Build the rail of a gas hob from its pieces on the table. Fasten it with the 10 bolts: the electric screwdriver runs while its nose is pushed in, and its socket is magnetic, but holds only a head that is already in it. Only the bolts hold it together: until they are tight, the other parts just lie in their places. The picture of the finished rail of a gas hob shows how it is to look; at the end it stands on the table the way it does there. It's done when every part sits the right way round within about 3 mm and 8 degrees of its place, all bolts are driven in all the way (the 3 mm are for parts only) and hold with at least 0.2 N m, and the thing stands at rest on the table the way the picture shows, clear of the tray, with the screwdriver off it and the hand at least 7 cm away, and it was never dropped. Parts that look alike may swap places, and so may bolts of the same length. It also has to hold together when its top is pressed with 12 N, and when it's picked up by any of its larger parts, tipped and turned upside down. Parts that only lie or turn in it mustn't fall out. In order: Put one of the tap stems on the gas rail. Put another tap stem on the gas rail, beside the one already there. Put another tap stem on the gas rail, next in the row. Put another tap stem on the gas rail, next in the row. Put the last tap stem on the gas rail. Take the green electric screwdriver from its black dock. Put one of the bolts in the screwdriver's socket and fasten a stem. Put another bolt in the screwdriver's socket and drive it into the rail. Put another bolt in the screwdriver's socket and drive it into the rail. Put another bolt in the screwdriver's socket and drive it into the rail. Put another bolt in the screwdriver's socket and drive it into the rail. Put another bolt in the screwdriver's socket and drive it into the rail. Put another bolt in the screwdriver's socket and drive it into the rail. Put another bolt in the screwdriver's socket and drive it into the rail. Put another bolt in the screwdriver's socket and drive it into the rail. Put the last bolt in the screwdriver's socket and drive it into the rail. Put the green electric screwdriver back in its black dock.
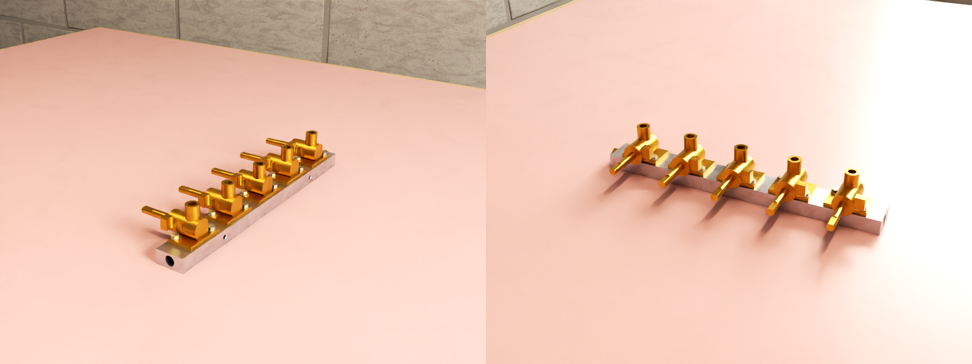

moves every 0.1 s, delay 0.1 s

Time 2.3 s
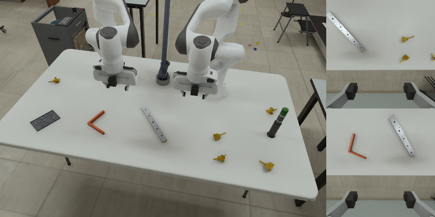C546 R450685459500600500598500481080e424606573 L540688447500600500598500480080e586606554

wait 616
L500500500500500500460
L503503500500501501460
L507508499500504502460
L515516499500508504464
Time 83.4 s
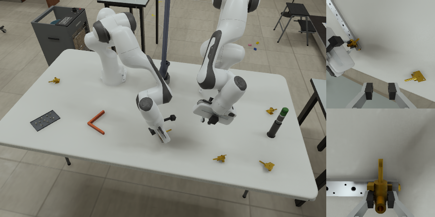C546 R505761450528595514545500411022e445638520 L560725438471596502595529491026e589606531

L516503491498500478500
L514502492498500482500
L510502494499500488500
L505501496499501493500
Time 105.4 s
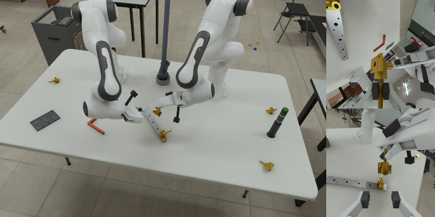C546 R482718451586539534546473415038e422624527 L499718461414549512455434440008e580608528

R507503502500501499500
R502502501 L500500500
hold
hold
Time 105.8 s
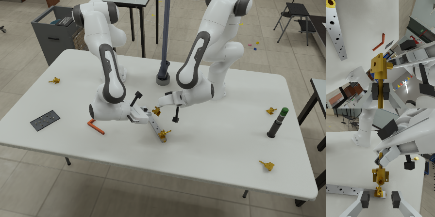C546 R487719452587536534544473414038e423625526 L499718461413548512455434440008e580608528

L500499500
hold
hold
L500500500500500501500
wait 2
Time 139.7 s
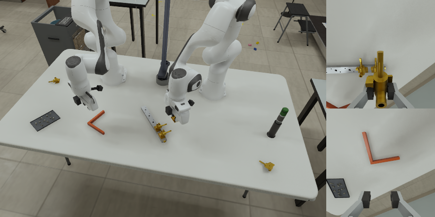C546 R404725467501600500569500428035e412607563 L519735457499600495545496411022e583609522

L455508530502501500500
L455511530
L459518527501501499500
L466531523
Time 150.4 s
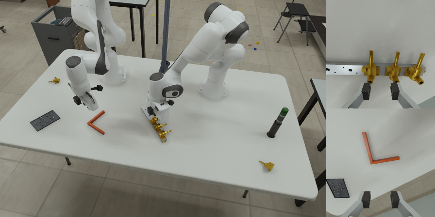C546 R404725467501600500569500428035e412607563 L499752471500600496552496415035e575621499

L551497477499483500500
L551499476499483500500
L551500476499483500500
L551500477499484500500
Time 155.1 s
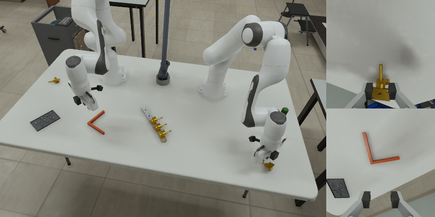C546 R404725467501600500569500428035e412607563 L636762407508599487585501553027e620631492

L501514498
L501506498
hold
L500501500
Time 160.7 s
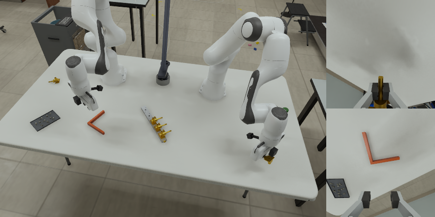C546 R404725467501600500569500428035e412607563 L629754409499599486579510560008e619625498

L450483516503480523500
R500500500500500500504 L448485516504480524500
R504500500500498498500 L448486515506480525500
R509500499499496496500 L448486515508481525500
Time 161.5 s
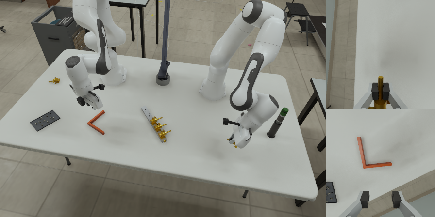C546 R412725466513599499577489438039e413607563 L587740422445582484515529594008e622618513

R550498493491479478500 L449484515514486525500e518507504
R550497493489479477500 L448484516515486525500
R550497493488479477500 L448484516516488525500
R548497493486481477500 L448484516517490525500
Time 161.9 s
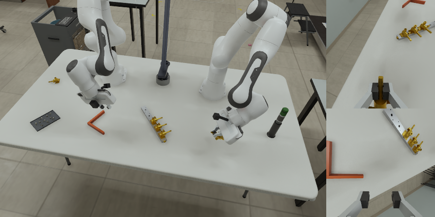C546 R432724464544590496584457467039e416608559 L565733428423561483486509599008e628620515

R548497493484482478500 L449484516519491525500e528525489
R549496494483483478500 L449484515519492525500
R549496494482485478500 L449484515519494525500
R548496494480487478500 L449484516520496525500
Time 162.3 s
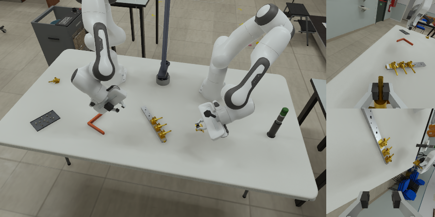C546 R453723461572570495570428502039e420610553 L544726435408535484474476594008e639630510

R549496494479488478500e516510479 L450483516521497524500
R549495494478489478500 L450483516521499524500
R549496493477491478500 L453485515519500523500
R549497494477494478500 L458487513517501520500
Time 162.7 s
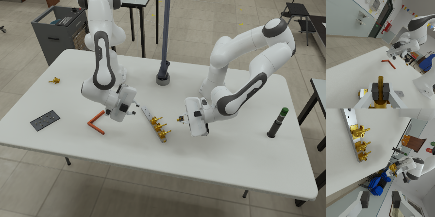C546 R474721459591542494541417538039e426614544 L522719441401506486485442580008e646644500

R547498495481496481500 L469491510513501515500
R542499495485498486500 L480494507509501510500e500523486
R532500496491499492500 L490497503505501506500
R521501498
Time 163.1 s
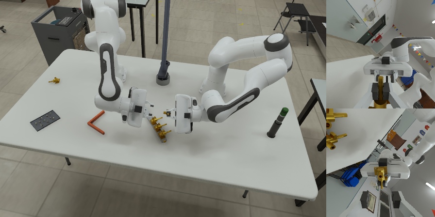C546 R493721457599514493516425564039e433621535 L509715445402486486501425566008e646657490

R510501499500501499500
L500500501
hold
hold
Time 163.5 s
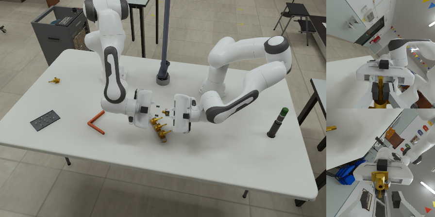C546 R499721456599511492513426566039e435622534 L508715446402484486503424565008e646659490

hold
R500500500 L500499500
hold
hold
hold
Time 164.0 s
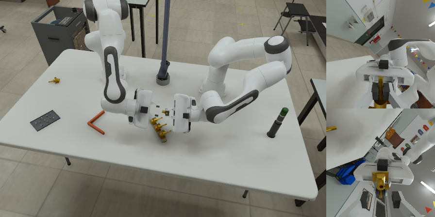C546 R499721456599511492514426566039e435622534 L508715446402484486503424565008e646659490

hold
hold
hold
hold
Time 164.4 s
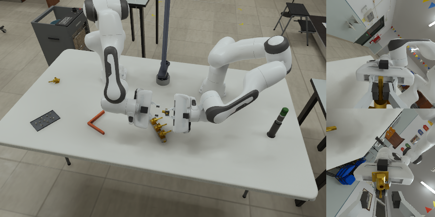C546 R499721456599511492514426566039e435622534 L508715446402484486503424565008e646659490

hold
hold
hold
hold
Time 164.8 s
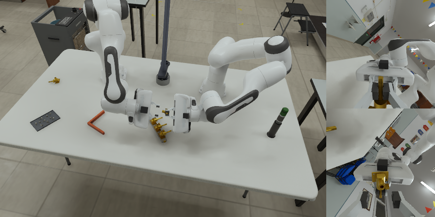C546 R499721456599511492514426566039e435622534 L508715446402484486503424565007e646659490

hold
hold
hold
R503500500500501500500
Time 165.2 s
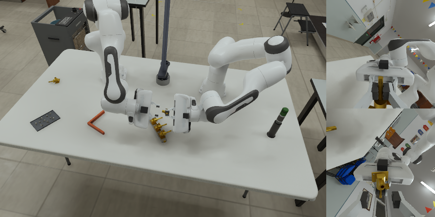C546 R499721456599511492514426566039e435622534 L508715446402484486503424565008e646659490

R508500500500502502500
R516501499500503503500
R522502498500503503500
R522504498500502502500
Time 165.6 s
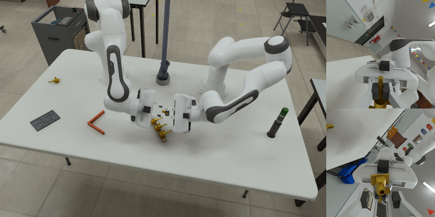C546 R505721456598514489518426565039e437622535 L508715446402484486503424565008e646659490

R518503498
R510502498499501500500
hold
R501500500
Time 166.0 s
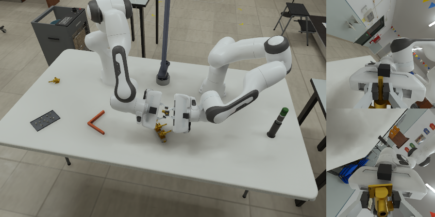C546 R510722455598515488519427566039e439623534 L508715446402484486503424565008e646659490

R500499500500500500462
hold
R500500500
hold
hold
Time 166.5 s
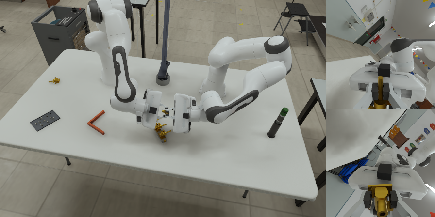C546 R510722455598515488519427566023e439623534 L508715446402484486503424565008e646659490

L500500500
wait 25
L500500500500500500519
hold
hold
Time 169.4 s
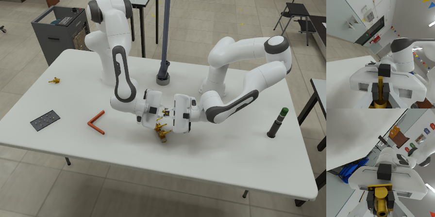C546 R510722455598515488519427566022e439623534 L508715446402484486503425566015e646659490

hold
hold
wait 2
L504500500
L509501501
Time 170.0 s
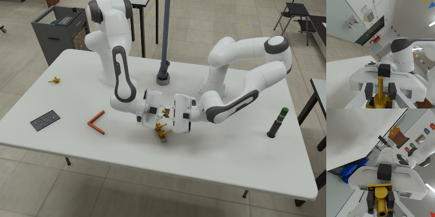C546 R510722455598515488519427566022e439623534 L508715446402484486503424565027e646659490

R499501502499500502500 L520503502499500499500
R497503504497499505500 L530505503498500497500
R495506507492498510500 L533505501494499493500
R491509511488497516500 L528505500489499489500
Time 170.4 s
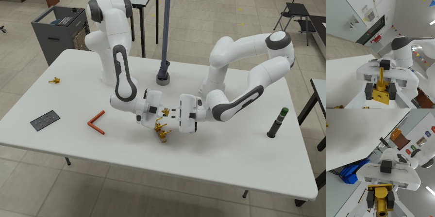C546 R509723456597519488522430568022e439623535 L518717447402487486500426567027e650656496

R489512516485494521500 L522504498485500485500
R487515518483492524500 L518503496483500483500
R486516519483490526500 L515503496483501482500e489472516
R486516519484488526500 L514504495483502482500
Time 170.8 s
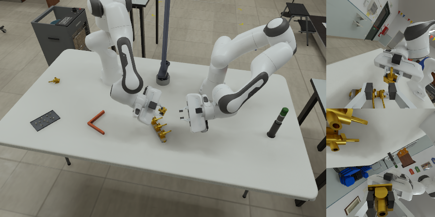C546 R504729463588545489532457584022e439618541 L527718446401506486485444582027e649643505

R486515519485486526500 L513504495484503482500
R486516520486485526500 L513503496484504482500
R486516520487483526500 L514503496484505482500
R486516520488482526500 L514503496484507482500
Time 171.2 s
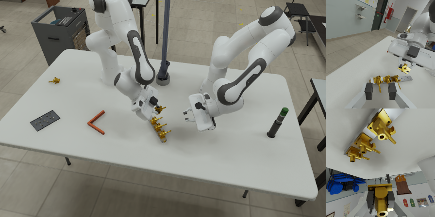C546 R498736471568573492523489597022e439615548 L533720444405529487478471593027e643632511

R485516520490481526500 L514503496485508482500
R485516520492480525500 L514503496485508482500
R485516520493479525500e509499510 L514503495485509483500
R485515520495478524500 L514503495486510483500
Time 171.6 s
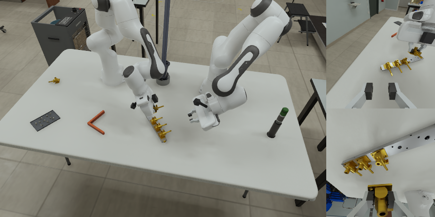C546 R490743480535594497490507599022e442614553 L539721442415552489488502599027e630619518

R485518519497478524500 L514503496487510482500
R485522518499479522500 L513503496488511482500
R489528515500483517500 L514503496488513483500
R493532509500490511500 L514503496489514483500
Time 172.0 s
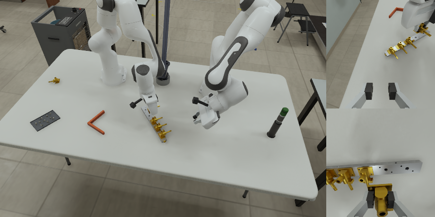C546 R485751487507600500461503592022e446615554 L544722441428568490505520598027e621614523

R496529505500495505500 L514503496490514483500
R498520502 L514502496490515484500
R499510499500500500500 L515502495491515484500
L515502495492516484500
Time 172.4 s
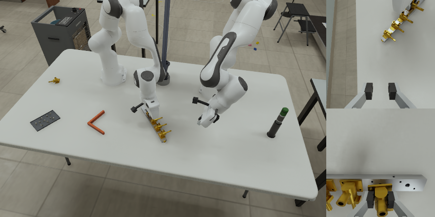C546 R484761489500600500455500589022e454621550 L551724439444583493532530590027e610609527

L514502496493517483500
R500499501 L514502496494517484500
L514502496495517484500
L515502496496517484500
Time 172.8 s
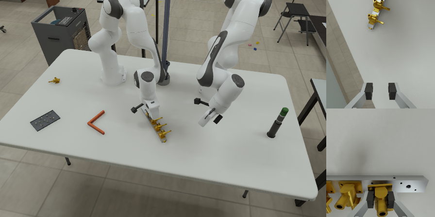C546 R484762489500600500455499589022e454621550 L557725437465593495561527575027e603608528

L514502496497518484500
L514502495498518484500
L513502496499517485500
L512501497500516487500
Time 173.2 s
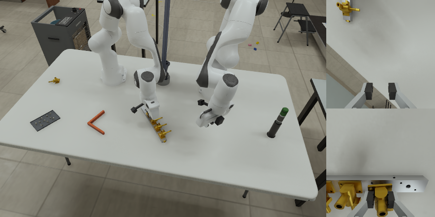C546 R484762489500600501455499589022e454621550 L563726436487599498583512554027e598607528

L510501498501512491500
L506501498501507494500
L503500499500504497500
hold
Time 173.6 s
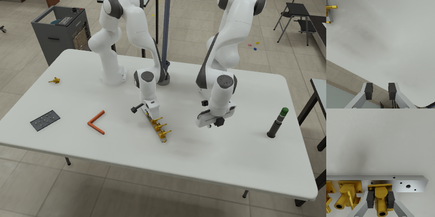C546 R484762489500600501455499589022e454621550 L567726435499600500592501540027e595607527

hold
hold
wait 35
R501500500503500501500
R501501499508500503500
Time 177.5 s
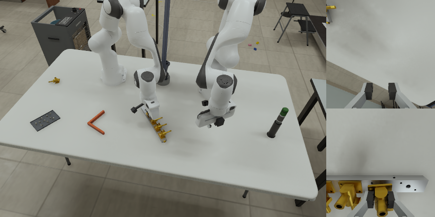C546 R484762489499600501455499589022e454621550 L567726435499600500592501540027e595607527

R500501499507500504500e506504499
R500501499503500502500
R501502500
R500502500
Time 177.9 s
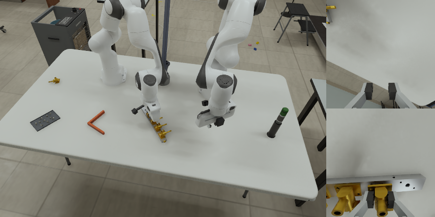C546 R484762488496600509456490589022e456623549 L567726435499600500592501540027e595607527

R500503501
R500503500
R500503500
hold
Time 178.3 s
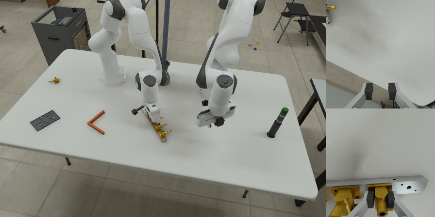C546 R484764488495600509456490589022e457624549 L567726435499600500592501540027e595607527

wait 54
R500500500500500500514
R500501500500500500513
hold
hold
hold
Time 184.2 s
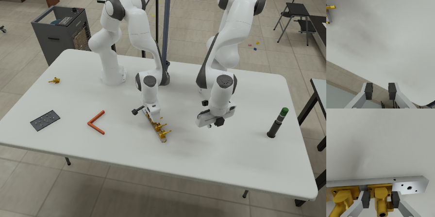C546 R484764488495600509456490589035e457624549 L567726435499600500592501540027e595607527

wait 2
R500495500
R499489500
R497479500500501500500
R493473499500503500500
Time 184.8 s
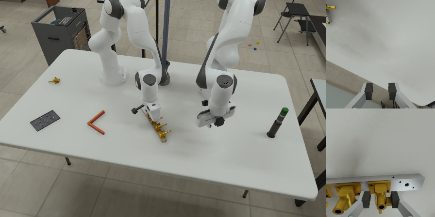C546 R483760489495600509456490589035e454621551 L567726435499600500592501540027e595607527

R481473494500508500500
R465480490500514500504
R454488486500519500500
R450494486500521501500
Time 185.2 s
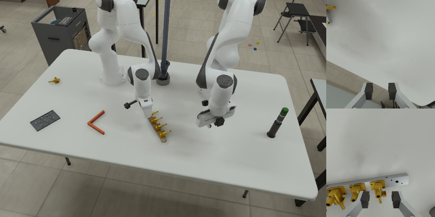C546 R471751485498600509473491596039e443615553 L567726435499600500592501540027e595607527

R448498486500521501500e488497497
R448499486500521501500
R448499488500521501500
R447499489500522501500
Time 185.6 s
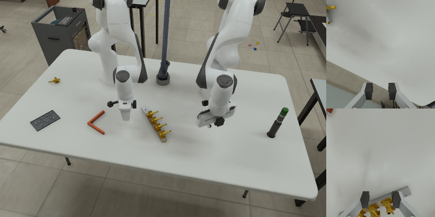C546 R451750480499600509501491600039e439614552 L567726435499600500592501540027e595607527

R447499491500523501500
R447500493500523501500
R447500495500524501500
R447500497500524501500e493501494
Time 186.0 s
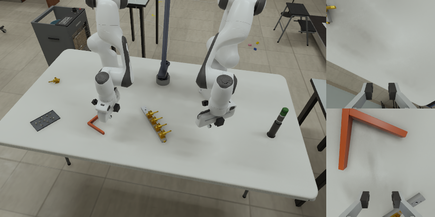C546 R429750476502600509534491593039e433613549 L567726435499600500592501540027e595607527

R446499500500525501500
R447499502501525501500
R446499505501526501500
R448500508501526501500e493502493
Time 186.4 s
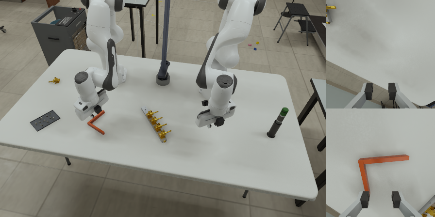C546 R406749477504600509567490574039e429613547 L567726435499600500592501540027e595607527

R448500511501527501500
R449500514502527501500
R450499518502527501500
R452499522502527501500e492501496
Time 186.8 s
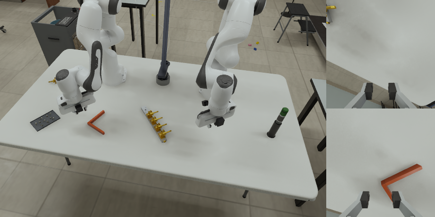C546 R384749482507599509591490541039e425614544 L567726435499600500592501540027e595607527

R454499526502527501500
R455499528502527501500
R456498531502527501500e492502496
R458498533503527501500
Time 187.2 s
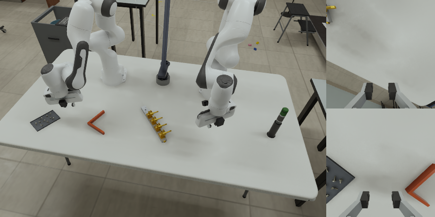C546 R365749493510599508599490501039e421614542 L567726435499600500592501540027e595607527

R461498536503526501500
R463499538503526501500
R465499540503525501500
R467500542503524500500e492505491
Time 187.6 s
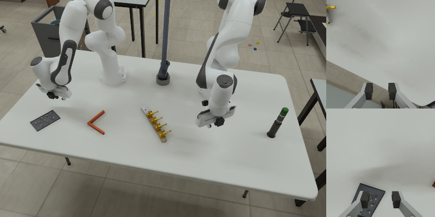C546 R348748508512599508592492462039e417615541 L567726435499600500592501540027e595607527

R469500544503523500500
R471500545504523501500
R473500546504523501500
R475500547504522500500
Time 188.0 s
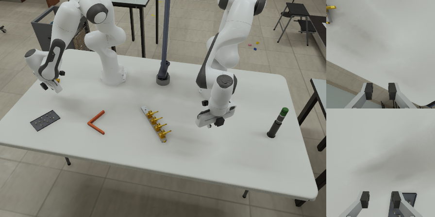C546 R334748529515599507570495429039e411618537 L567726435499600500592501540027e595607527

R476499548503521500500
R477499548503521501500
R478499549504521501500e482509490
R479499549504520500500
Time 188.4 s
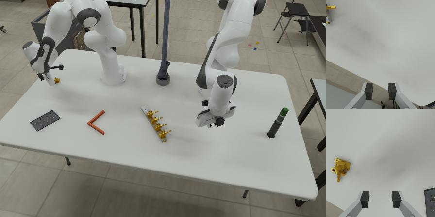C546 R324748550517598507544499410039e403620534 L567726435499600500592501540027e595607527

R479502548504519500500
R481506546503519501500
R487512536503515501500
R493518525502509501500e476516492
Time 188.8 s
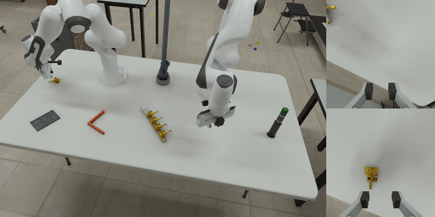C546 R317749567518598507521503402039e394624532 L567726435499600500592501540027e595607527

R498519512501504500500
R501516506
R501509501
hold
